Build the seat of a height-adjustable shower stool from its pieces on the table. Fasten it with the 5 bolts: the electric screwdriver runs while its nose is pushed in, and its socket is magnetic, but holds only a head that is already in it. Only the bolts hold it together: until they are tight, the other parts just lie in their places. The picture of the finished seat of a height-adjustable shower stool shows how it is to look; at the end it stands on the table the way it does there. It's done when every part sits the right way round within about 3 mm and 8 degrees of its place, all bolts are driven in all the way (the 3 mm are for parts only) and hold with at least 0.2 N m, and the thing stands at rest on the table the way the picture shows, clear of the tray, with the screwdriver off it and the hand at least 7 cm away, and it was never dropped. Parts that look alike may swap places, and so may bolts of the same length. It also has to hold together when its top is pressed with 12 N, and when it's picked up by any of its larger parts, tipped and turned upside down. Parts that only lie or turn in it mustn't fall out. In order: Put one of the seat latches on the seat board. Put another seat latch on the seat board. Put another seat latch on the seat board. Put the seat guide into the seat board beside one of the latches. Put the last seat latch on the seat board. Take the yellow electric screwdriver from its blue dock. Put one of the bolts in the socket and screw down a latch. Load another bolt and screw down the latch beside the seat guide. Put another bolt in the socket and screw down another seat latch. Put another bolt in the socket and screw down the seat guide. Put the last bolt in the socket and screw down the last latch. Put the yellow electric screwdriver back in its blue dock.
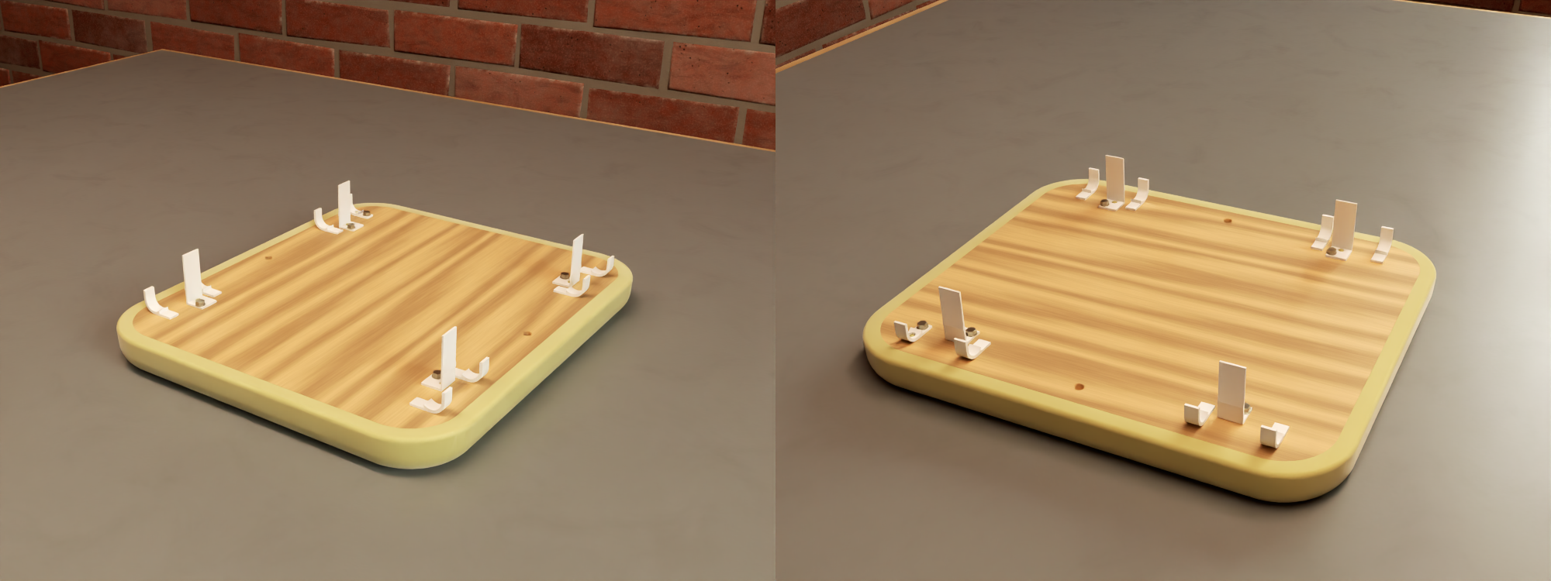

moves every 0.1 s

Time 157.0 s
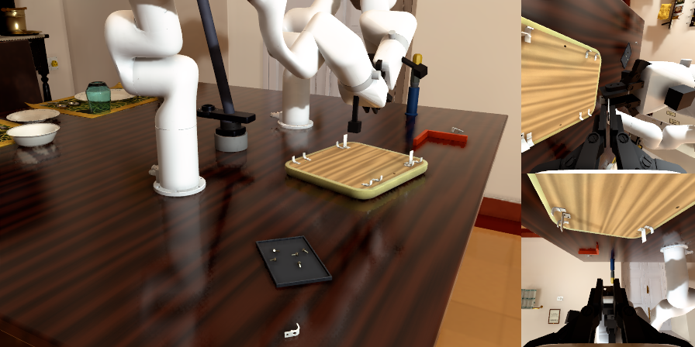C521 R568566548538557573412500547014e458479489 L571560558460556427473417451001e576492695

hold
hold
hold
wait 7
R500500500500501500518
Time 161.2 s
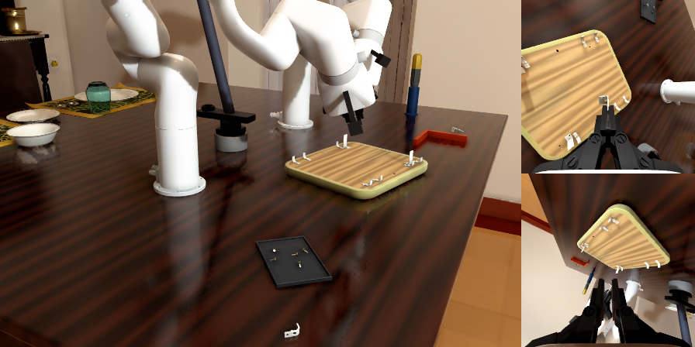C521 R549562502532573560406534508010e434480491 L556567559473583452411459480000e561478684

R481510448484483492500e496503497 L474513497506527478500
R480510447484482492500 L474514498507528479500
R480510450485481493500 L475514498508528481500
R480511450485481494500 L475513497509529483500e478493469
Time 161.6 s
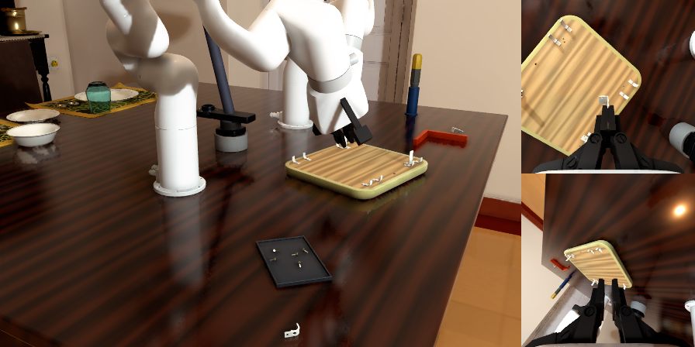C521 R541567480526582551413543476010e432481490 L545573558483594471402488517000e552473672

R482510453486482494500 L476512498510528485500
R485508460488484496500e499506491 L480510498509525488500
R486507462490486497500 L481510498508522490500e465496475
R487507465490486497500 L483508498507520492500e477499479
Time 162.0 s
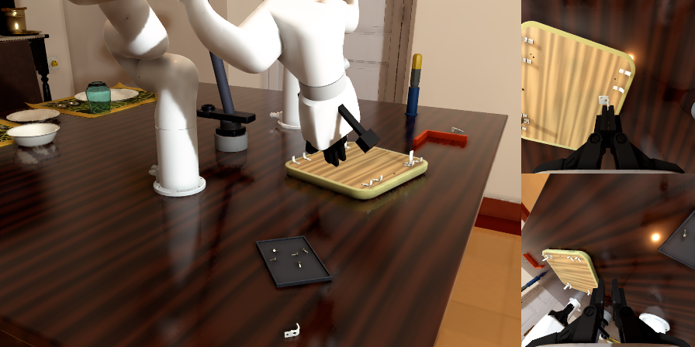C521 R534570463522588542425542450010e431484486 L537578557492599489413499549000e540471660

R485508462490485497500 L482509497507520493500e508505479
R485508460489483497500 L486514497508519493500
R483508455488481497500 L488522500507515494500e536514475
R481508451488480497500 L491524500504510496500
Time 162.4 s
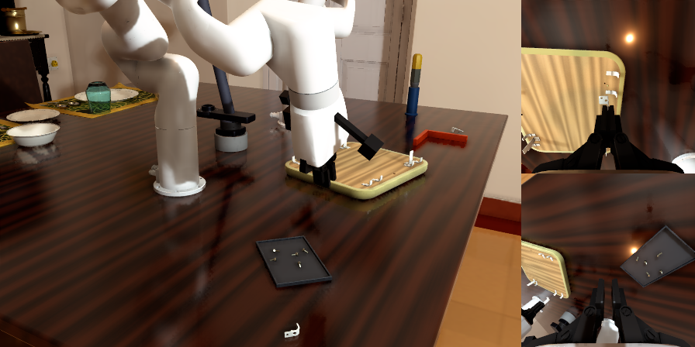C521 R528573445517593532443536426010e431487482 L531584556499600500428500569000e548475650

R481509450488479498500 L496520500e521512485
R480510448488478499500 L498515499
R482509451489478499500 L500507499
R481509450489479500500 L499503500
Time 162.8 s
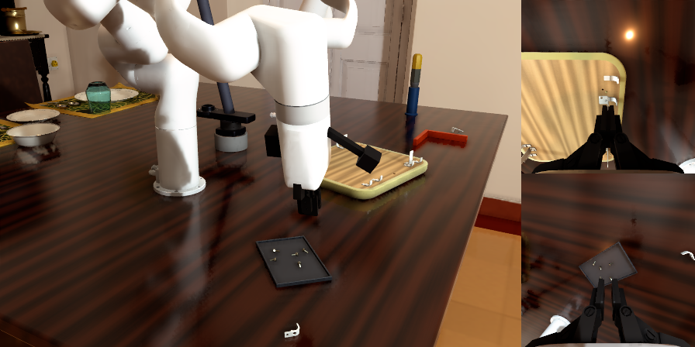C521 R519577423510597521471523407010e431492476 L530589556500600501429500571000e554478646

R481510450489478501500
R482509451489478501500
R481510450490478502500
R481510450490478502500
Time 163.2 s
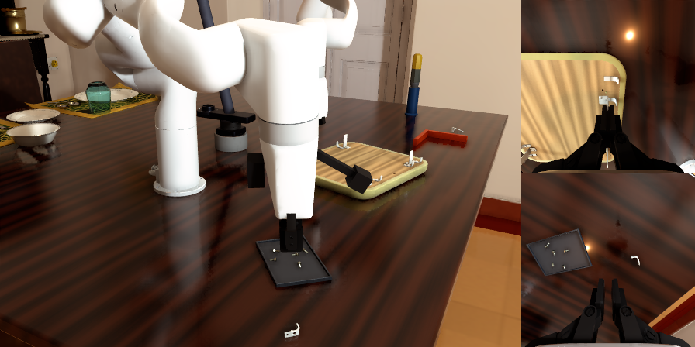C521 R511582402503600509503509400010e433498469 L530589556500600500429500570000e554478646

R484514456491480502500
R486517463493484502500
R491523476495489502500
R495525487496494501500
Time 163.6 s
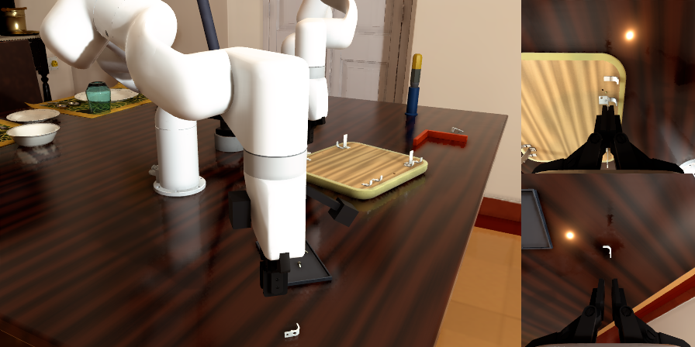C521 R506590388500600501524501403010e434505464 L530589556500600500429500570000e554478646

R500522496
R501516499
R501508501
R501503501
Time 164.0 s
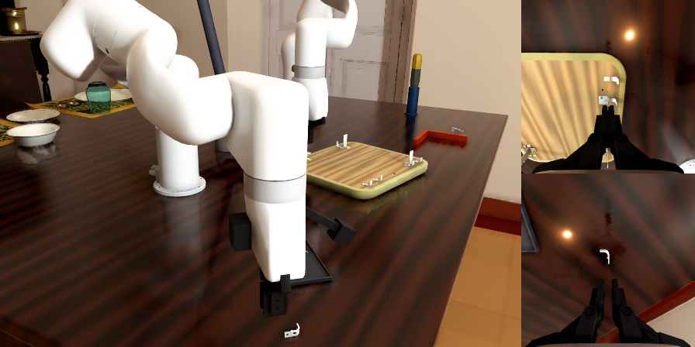C521 R506596388500600500525500403010e434508462 L530589556500600501429500570000e554478646

hold
hold
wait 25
L500502500500501500500
L500504500e508504497
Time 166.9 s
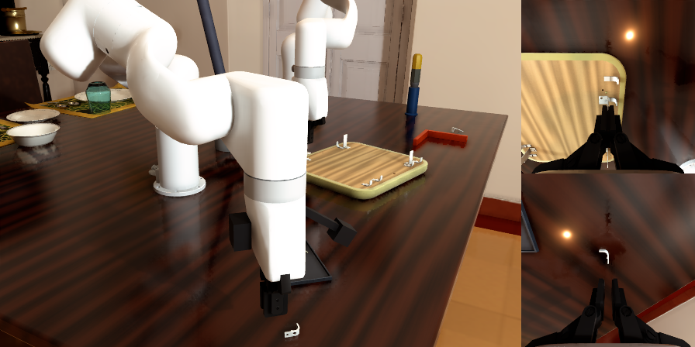C521 R506596388500600499525499403010e434508462 L530590556500600500429500571000e555478646

L500507500e513507495
L500509499e515509494
L499509499
L499507499e510507495
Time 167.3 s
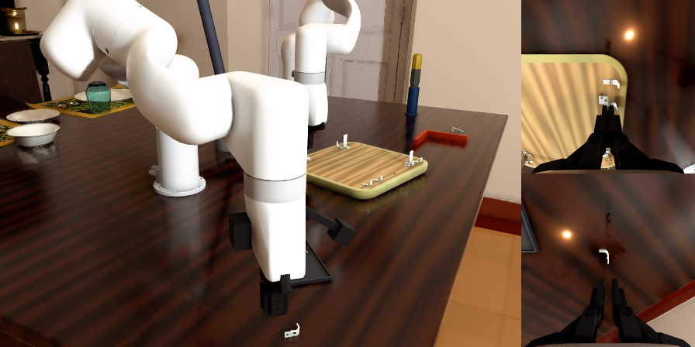C521 R506596388500600499525499403010e434508462 L530593556500600501429499571000e560482644

hold
L501501500501500500500
L500500500
hold
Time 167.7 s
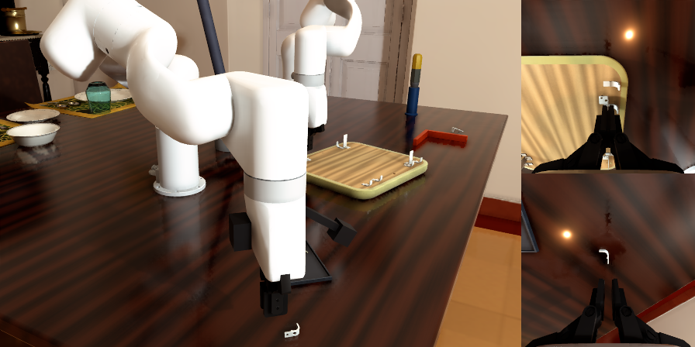C521 R506596388500600499525499403010e434508462 L530594555500600501430499571000e562483643

hold
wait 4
L500501500
L500502500
L500502500
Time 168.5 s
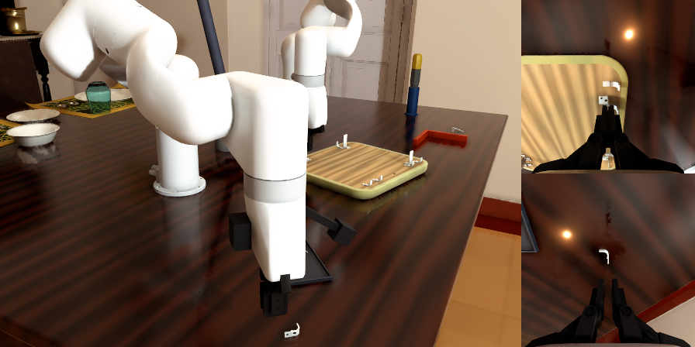C521 R506596388500600499525499403010e434508462 L530595556500600501430499571000e562483642

L500502500
L500502500e505503500
L500502500
L500502500
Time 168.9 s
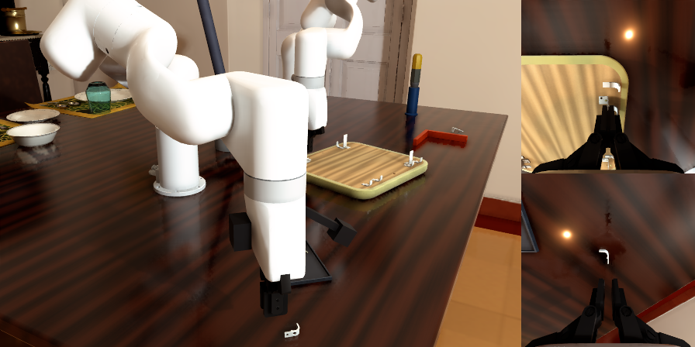C521 R506596388500600499525499403010e434508462 L530595556500600501430499571000e563484642

L500502500
L500500500
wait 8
L500500500500500500514
hold
hold
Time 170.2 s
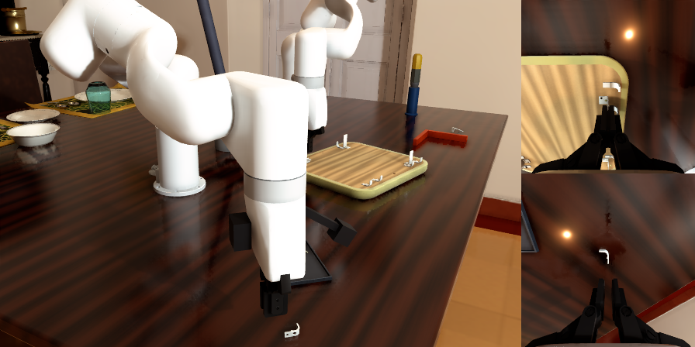C521 R506596388500600499525499403010e434508462 L530595556500600501430499571003e563484642

L500500500500500500505
hold
hold
hold
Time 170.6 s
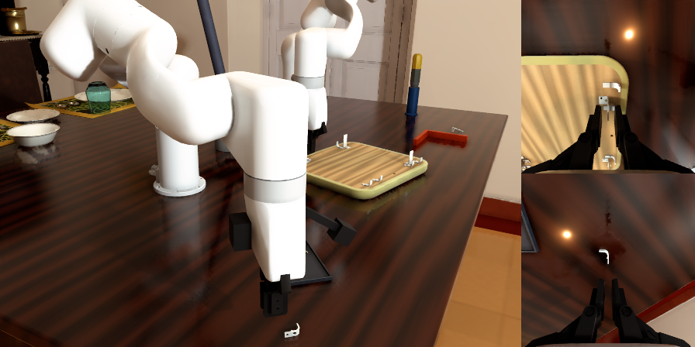C521 R506596388500600499525499403010e434508462 L530595556500600501430499571013e563484642

hold
hold
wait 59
L500500500500500500508
R501503500 L500496500
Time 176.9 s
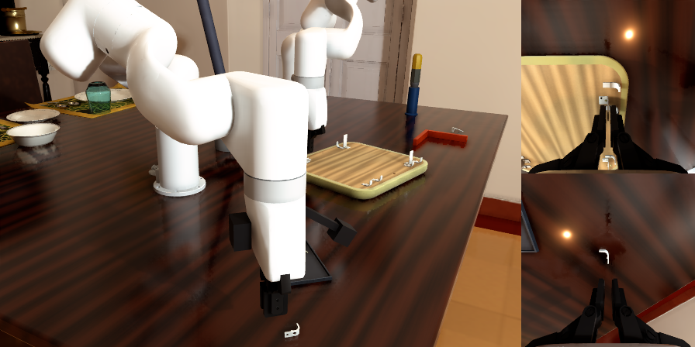C521 R506596388500600499525499403010e434508462 L530595556500600502430499571006e563484642

R502507500 L500491501
R503513501 L500480500
R504516501 L500471500
R505517502 L500468499
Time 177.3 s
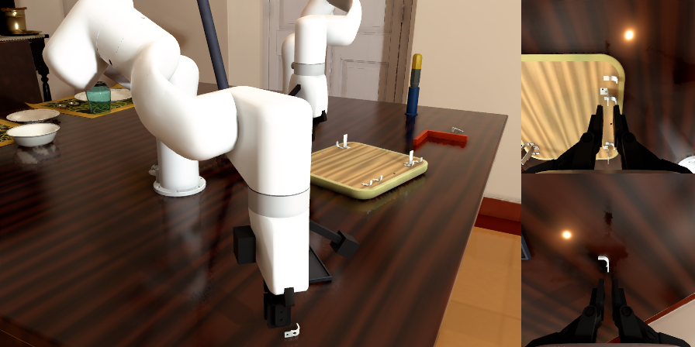C521 R507601388500600500525500403010e435510461 L530586556500600501430500571014e562481646

R503514501 L500474501
R501511500 L500483500
R500510500
R501507500
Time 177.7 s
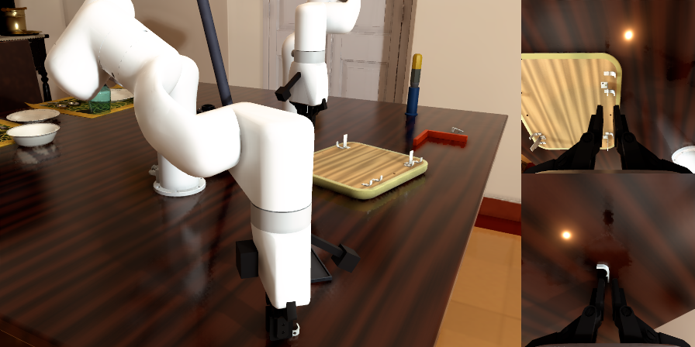C521 R508606388500600500525500403010e435513459 L530580556500600501430499571014e560480649

R500505500
L500500500
hold
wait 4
R500500500500500500490
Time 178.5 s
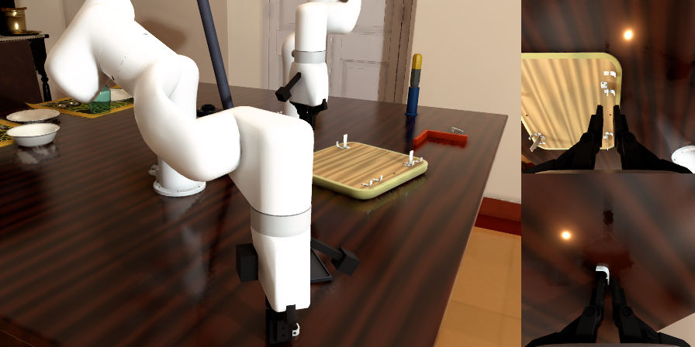C521 R508607388500600499525499403010e435513459 L530580556500600501430499571014e560480649

hold
hold
hold
hold
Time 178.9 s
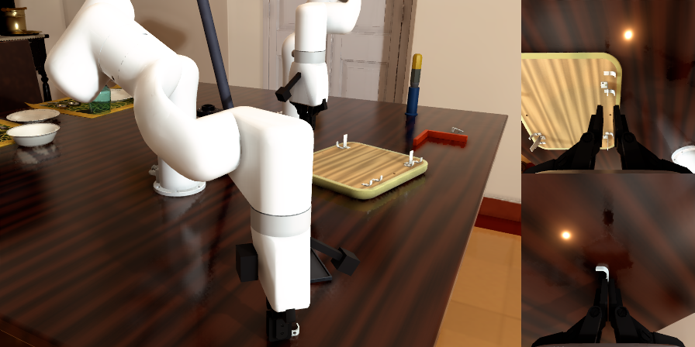C521 R508607388500600499525499403001e435513459 L530580556500600501430499571014e560480649

hold
hold
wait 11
R500498500 L501499500500500501505
R500492500 L504498501499502501500
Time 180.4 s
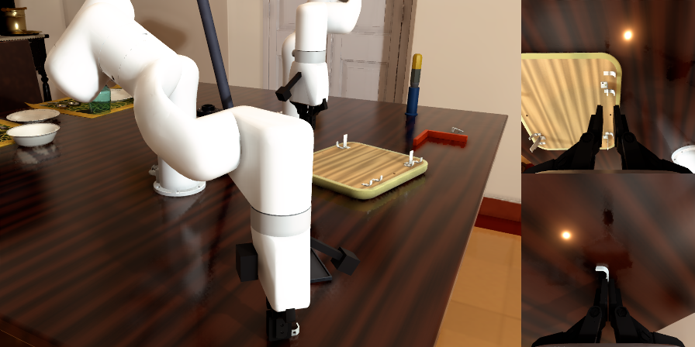C521 R508606388500600500525500403001e435513459 L530580556499600501430499571018e560480649

R501484501 L507497501497505501500
R503476505501501500500 L511494502495508502500
R506473514502502499500 L516491502494510503500
R510476526503503499500 L519490503493512503500
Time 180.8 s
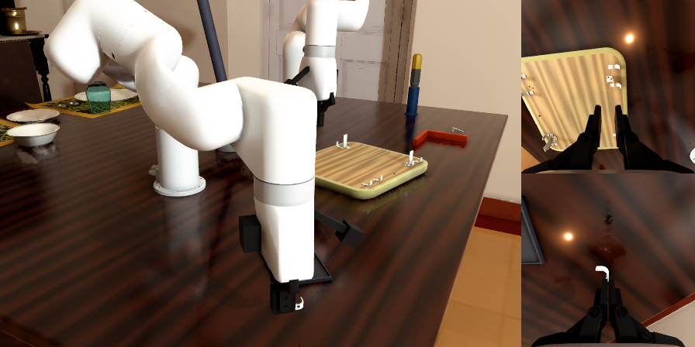C521 R509596392501600500522500403001e434509462 L536577557496600494439503579019e564480656

R513482537505504498500 L518489502492513503500
R518487547507505497500 L520489503492513503500
R517489549507507497500 L519489503493513503500
R518490552507507497500 L519489503492513502500
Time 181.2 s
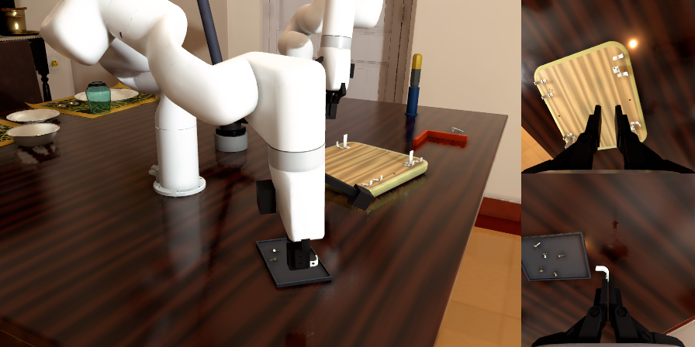C521 R516591412505599509514508401001e431503467 L544572558490598483456511589019e572483666

R518489552507507498500 L519489503492513501500
R517490552507506498500 L520489503492512501500
R518490551507506497500 L519489503492512501500
R518490552508507497500 L520489503491512501500
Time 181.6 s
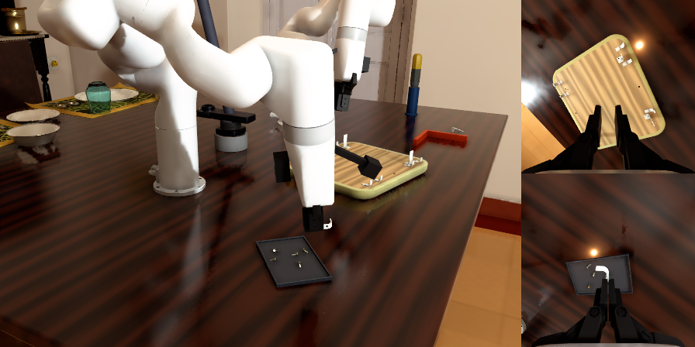C521 R524587434510598518505517402001e428497472 L552568559485595473472522593019e579489677

R519489551508507498500 L519489503491513500500
R518490551508506498500 L519489503491512500500
R518489550507506498500 L519489503491512500500
R518490552507506498500 L520489503490512499500
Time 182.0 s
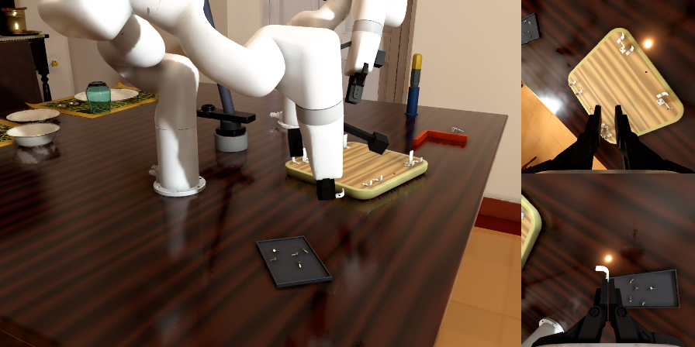C521 R531582456514595527497527404001e427494475 L560563561479591463490535593019e585497687

R519490550507506498500 L518489503490512499500
R518491551508506499500 L519489504490511499500
R518489551508506499500 L520489503490510498500
R518489552508506498500 L519489503490511498500
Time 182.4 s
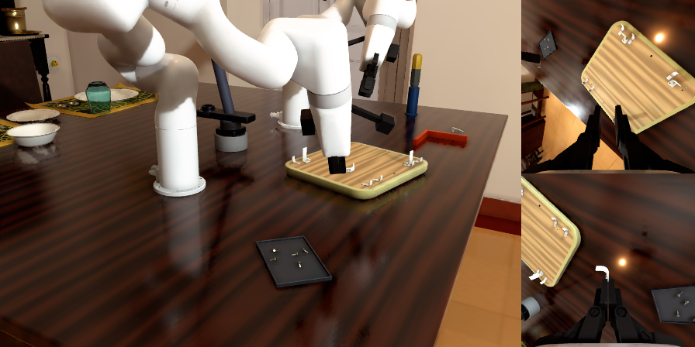C521 R539578477518592535488538408001e428492477 L568558562475585453506549587019e588506695

R518489550508506498500 L519489503490511498500
R518490549508506499500e505500497 L520490503490510498500
R518490550508506499500 L519489503489511497500
R518490550508506499500 L519489503489510497500
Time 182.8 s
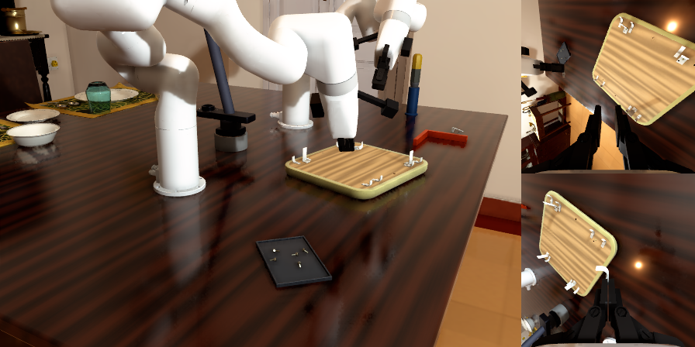C521 R546574499523587543481548414001e430491477 L576553563470578445521562576019e591516702

R518490550508505499500 L519489503489509497500
R518490552508505499500e514499495 L516491501490509497500
R518490552508506499500 L513495499492507497500
R518490549508506499500 L504501496495505498500
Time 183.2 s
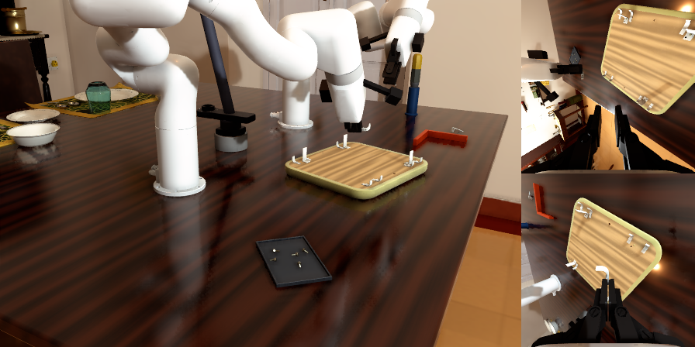C521 R554570520527582551474557422001e436490476 L582550564467572439532570564019e592525705

R518490551508505499500 L501505494e505509496
R519490551508505500500 L497509492
R518490551508505500500 L495511491500500500500
R518490548508505499500e528498500 L495510491
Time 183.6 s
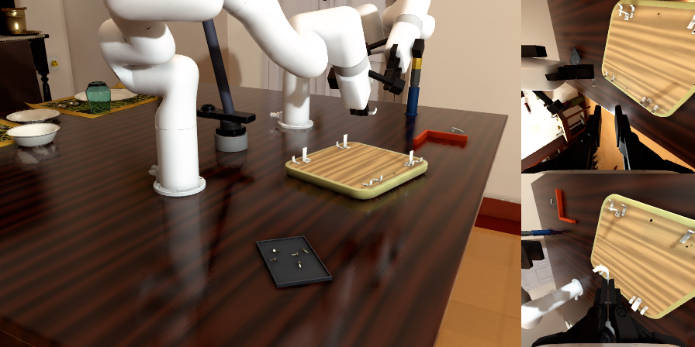C521 R561565542531575558469566431001e447488476 L581554560466571438533571563019e594527703

R515491543507505499500 L495509492
R511493530505504500500 L497507494
R507495520504502500500 L497504496
R505498507
